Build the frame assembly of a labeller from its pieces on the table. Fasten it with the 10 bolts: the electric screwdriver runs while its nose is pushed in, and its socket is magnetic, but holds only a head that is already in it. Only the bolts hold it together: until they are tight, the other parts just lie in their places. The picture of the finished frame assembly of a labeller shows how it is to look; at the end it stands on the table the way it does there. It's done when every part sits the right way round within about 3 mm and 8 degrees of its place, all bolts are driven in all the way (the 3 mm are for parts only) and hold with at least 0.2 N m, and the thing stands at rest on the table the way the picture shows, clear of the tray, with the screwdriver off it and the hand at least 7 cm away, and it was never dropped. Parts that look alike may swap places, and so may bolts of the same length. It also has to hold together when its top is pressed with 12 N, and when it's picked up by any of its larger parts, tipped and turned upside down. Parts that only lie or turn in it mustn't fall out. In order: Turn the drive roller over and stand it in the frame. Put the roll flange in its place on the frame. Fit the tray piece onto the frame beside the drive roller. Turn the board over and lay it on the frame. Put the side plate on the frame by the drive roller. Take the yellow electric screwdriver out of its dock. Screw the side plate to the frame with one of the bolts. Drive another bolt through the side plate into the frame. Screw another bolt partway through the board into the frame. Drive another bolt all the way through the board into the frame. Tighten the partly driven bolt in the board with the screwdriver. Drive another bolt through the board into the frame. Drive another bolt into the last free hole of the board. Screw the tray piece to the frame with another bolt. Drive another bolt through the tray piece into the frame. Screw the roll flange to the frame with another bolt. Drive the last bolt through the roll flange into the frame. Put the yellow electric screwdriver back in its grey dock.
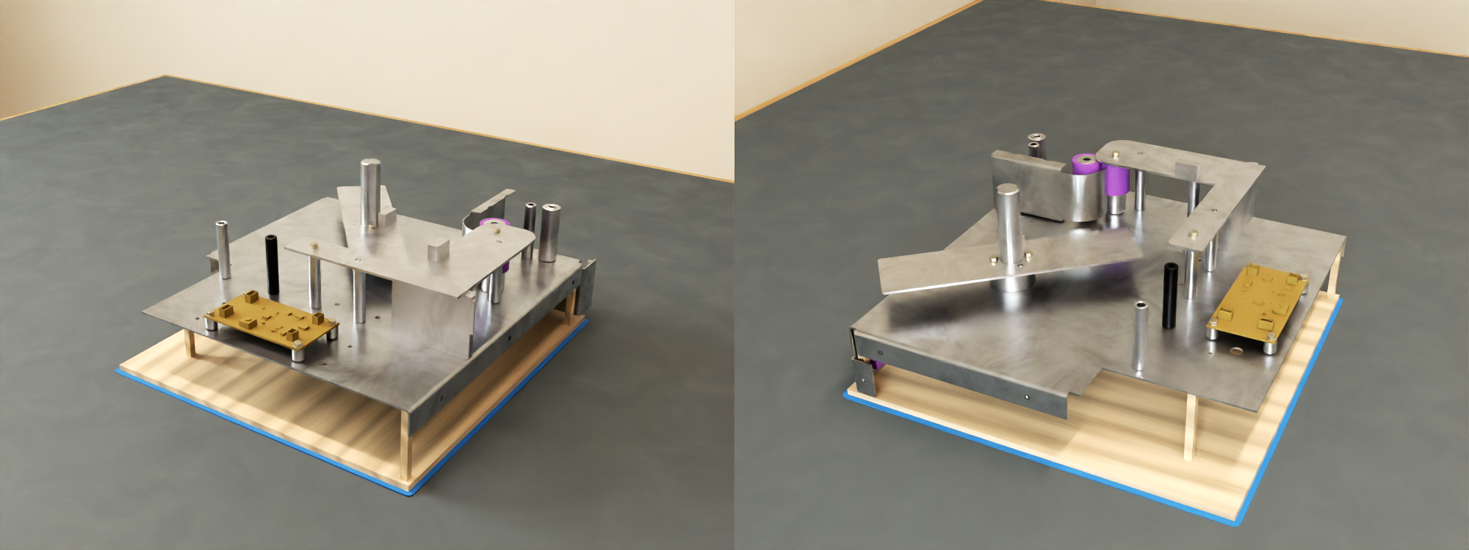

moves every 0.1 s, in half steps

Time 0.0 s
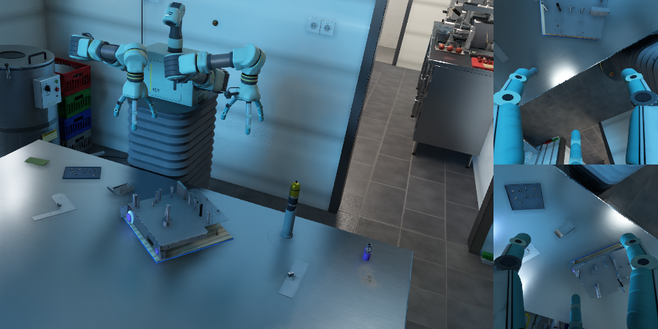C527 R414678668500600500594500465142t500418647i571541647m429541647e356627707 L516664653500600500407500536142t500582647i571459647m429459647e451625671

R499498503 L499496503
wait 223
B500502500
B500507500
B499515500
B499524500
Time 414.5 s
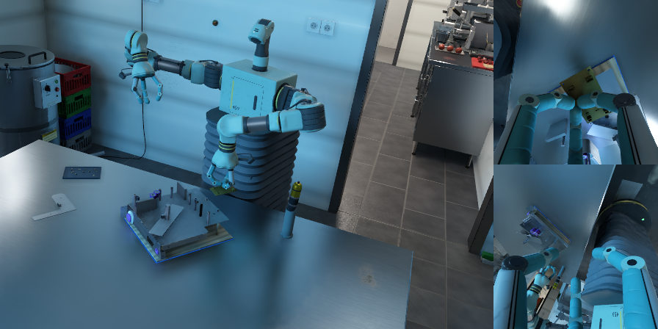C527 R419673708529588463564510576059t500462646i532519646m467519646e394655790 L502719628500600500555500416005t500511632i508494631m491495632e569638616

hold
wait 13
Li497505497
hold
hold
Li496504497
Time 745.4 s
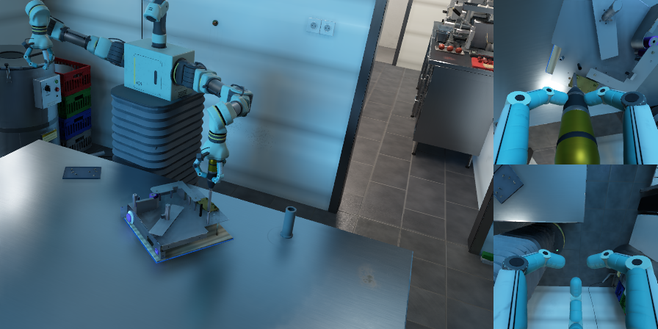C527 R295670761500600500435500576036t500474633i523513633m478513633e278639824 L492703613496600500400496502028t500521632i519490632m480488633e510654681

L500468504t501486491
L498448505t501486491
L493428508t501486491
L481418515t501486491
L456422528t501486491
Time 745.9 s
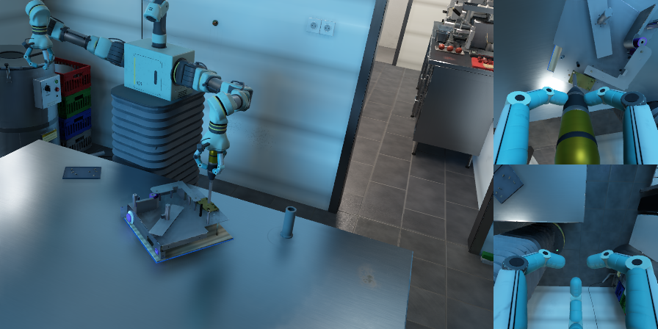C527 R295669761500600500435500576036t500474633i523513633m478513633e278639824 L491694613496600500400496502028t500521632i519490632m480488633e509649681

L429438542500498500500t501486491
L407458555t501486491
L393474563t501486491
L385484569502498499500t501486491
L382490571t501486491
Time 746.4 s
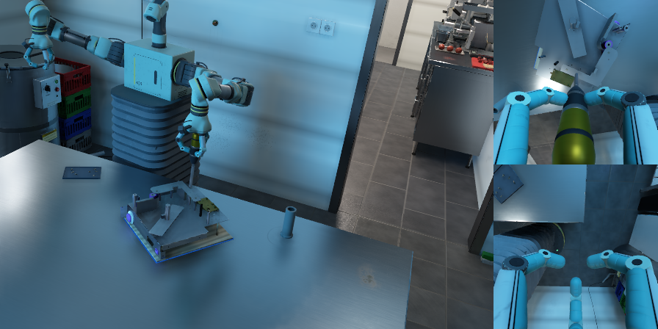C527 R295670761500600500435500576036t500474633i523513633m478513633e278639824 L472685624497600500400497501028t500521632i518489632m480487632e510646681

L382496571500498500500m522512483
L383500570t501486490
L386506571501498502500t501486490
L385512569501498502500
L387518568t501485490e445528468
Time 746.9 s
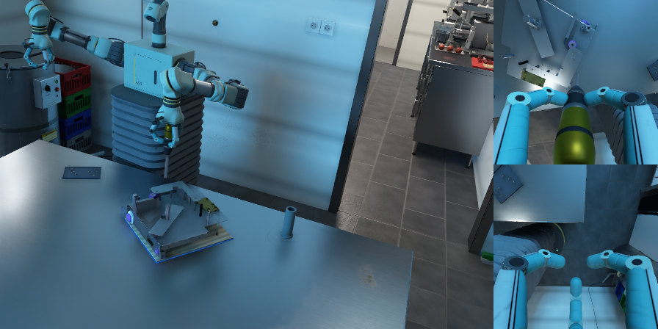C527 R295670761500600500435500576036t500474633i523513633m478513633e278639824 L448687638497600500400497500028t500522632i518489632m480488632e504648678

L387524568501498502500t501485490
L387526568t501485490
L387528568500498500500t501485490i476513479
L389526567500498500500t501485490
L389526567t501485490m521512483
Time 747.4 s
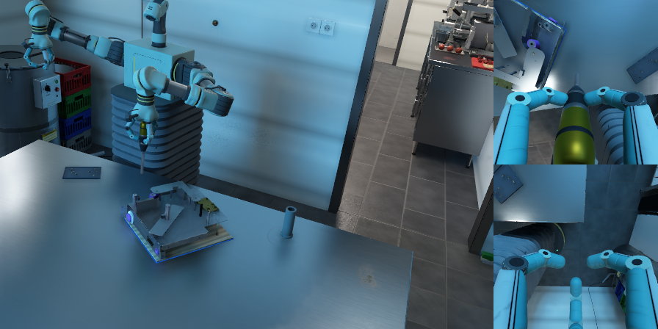C527 R295670761501600500435500576036t500474633i523513633m478513633e278639824 L423693652497600500400497498028t500522632i518489632m480488632e490654671

L389528567501498502500t501485490
L388528566501498502500t501485490
L388528566t501485490
L388526566500498500500t501485490
L387526568t501485490e382534494
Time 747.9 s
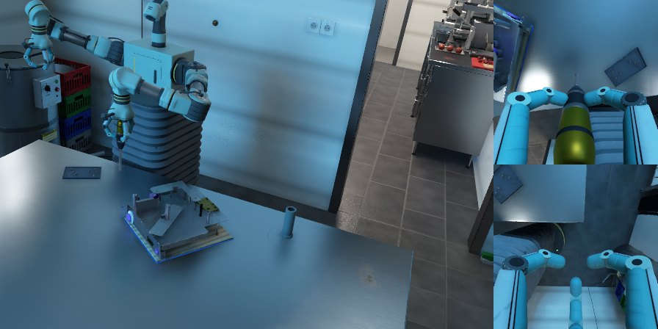C527 R294670761500600500435500576036t500474633i523513633m478513633e278639824 L402699664497600500400497497028t500522632i518489632m480488632e469660666

L388528570500498500500t501485490
L388530570t501485490
L387530568499496503500t501485490
L389528567t501485490e384512520
L388526566t501485490i476513480
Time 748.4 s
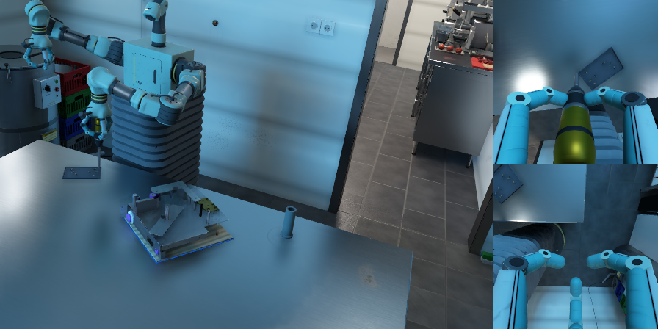C527 R294670761501600500435500576036t500474633i523513633m478513633e278639824 L375707679497600500400497495028t500522632i518489632m480488632e444666668

L389524565500498500500t501485490
L389524565t501485490
L391526564t501485490
L401524561
L423518547499498503500e423504538
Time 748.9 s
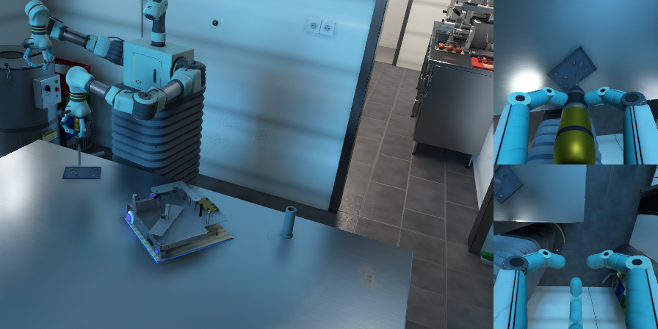C527 R294670762501600500435500576036t500474633i523513633m478513633e278639824 L351713693497600500400497494028t500522632i518489632m480488632e420667677

L450510533i477513480
L475502517
hold
hold
hold
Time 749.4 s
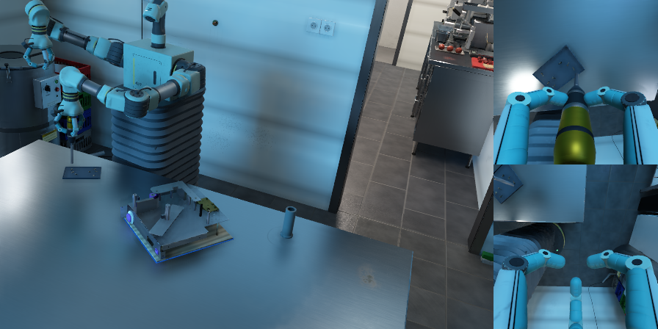C527 R294670761501600500435500576036t500474633i523513633m478513633e278639823 L344715697496600500400496493028t500522632i518489632m480488632e413667680

Lt501485489
Lt501485489
hold
hold
Lm520512484
L503496501t501484489
Lt501484489i477514480
Lt501484489
Lt501484489
Lt501484489
Lt501484489
Lt501484489
Lt501484489
Lt501484489m520513484
Lt501484489
Lt501484489
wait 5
Lt501484488
Lt501484488
Lt501484488
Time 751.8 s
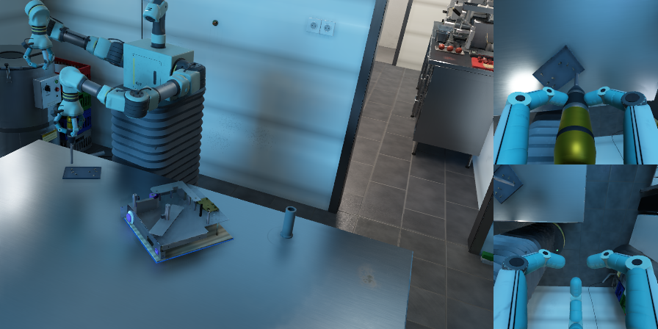C527 R294670761501600500435500576036t500474633i523513633m478513633e278639823 L344715697496600500400496493028t500522632i518489632m480488632e413668680

Lt501484488
Lt501484488
Li478514481
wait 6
Lm519513485
hold
hold
Lt501483488
Lt501483488
Lt501483488
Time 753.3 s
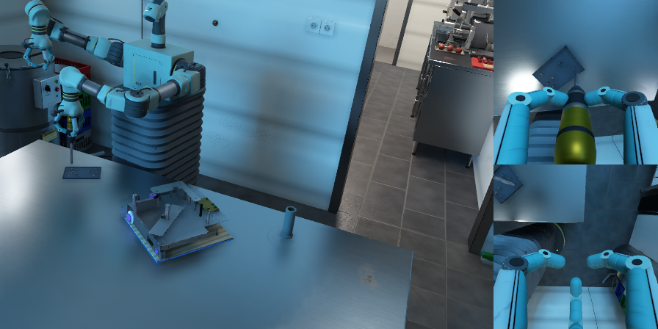C527 R294670762501600500435500576036t500474633i523513633m478513633e278639823 L344715697496600500400496493028t500522632i518490632m480489632e413668680

Lt501483488
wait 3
Li479515481
L502496499
L501500497499500498500
L502504495
L502506495498500496500
L502504495
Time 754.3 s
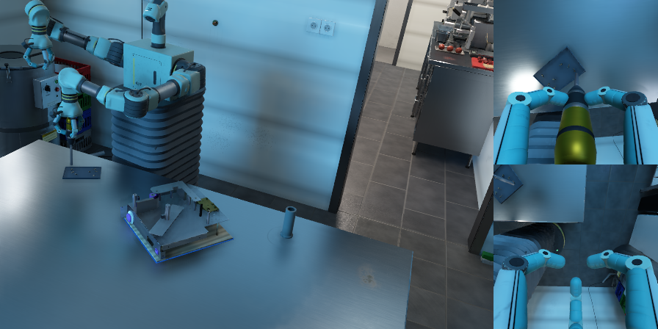C527 R294670762501600500435500576036t500474633i523513633m478513633e278639823 L344716696497600499400497493028t500522632i518490632m480489632e413668680

L501504493498500496500
L501504493
L501506493498500496500
L500506496
L501504497
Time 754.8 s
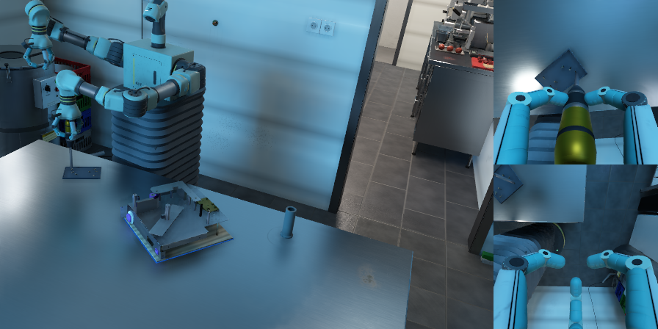C527 R294670761501600500435500576036t500474633i523513633m478513633e278639823 L343718694500600498400500493028t500522632i518490632m480489632e412668681

L502502499
L503502501
L503502501
L503502501
L503502501
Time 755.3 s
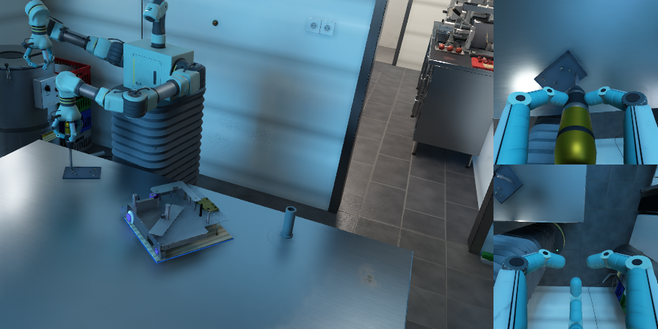C527 R294670762501600500435500576036t500474633i523513633m478513633e278639823 L343719694500600498400500493028t500522632i518490632m480489632e412668681

L503502501t501482487
L504504503
L503496501
hold
Lt501483488
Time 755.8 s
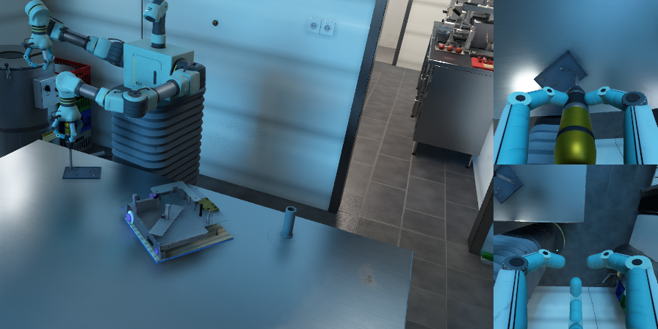C527 R294670762501600500435500576036t500474633i523513633m478513633e278640823 L343720694500600498400500493028t500522632i518490632m480489632e412669681

hold
Lt501482487m518513486
hold
hold
hold
hold
Li480515481
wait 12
Li480516482
hold
hold
L504496503
L505498502500506500500t501483487
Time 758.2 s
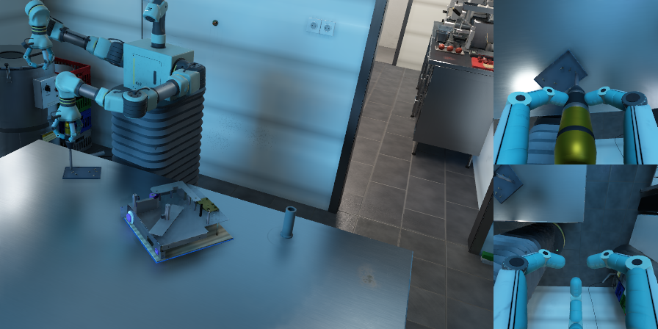C527 R294670762501600500435500576036t500474633i523513633m478513633e278639823 L343720694500600498400500493028t500522632i518490632m480489632e412669681

L505498502500530500500
L507498501500556500500
L509496500500574500500t501482487m517513487
L509496500500582500500
L509496500502584499500
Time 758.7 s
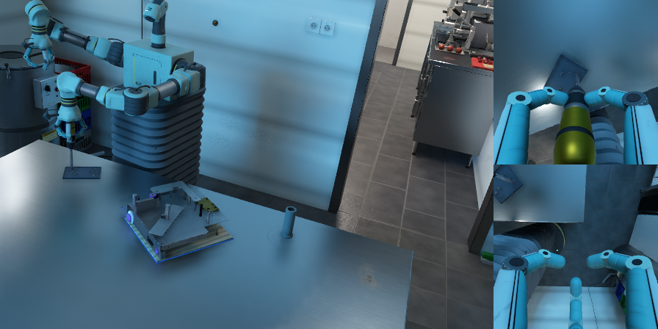C527 R294670762501600500435500576036t500474633i523513633m478513633e278639823 L344720694499600498407500536028t500522631i518490632m480489632e413666680

L509496500502584499500e504488495
Re498500496 L510496497500584500500
L510498497500582500500
L507496496500582500500t501483488
L505498497500584500500t501482487
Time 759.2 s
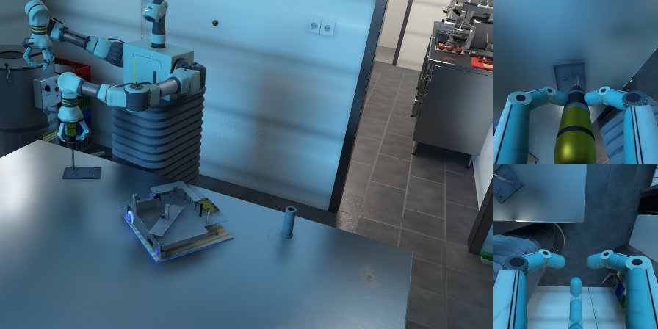C527 R294670761501600500435500576036t500474633i523513633m478513633e278639823 L345720693499600499444500583028t500522631i518490632m480489632e414661679

L507498496500584500500e504490498
L505498497500578500500
L501498502500554500500
L493496508
L484496517
